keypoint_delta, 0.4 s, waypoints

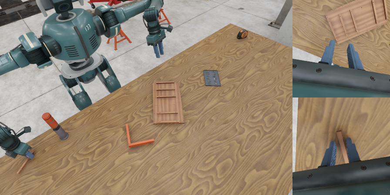R -658 834 352, 0 100 0, 96 0 -29, 24. L 34 605 821, 18 96 -22, -58 -8 -81, 30. Base. Camera 851, -5 76 64, 100 7 0

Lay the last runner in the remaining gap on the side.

R500503499524500494478500508
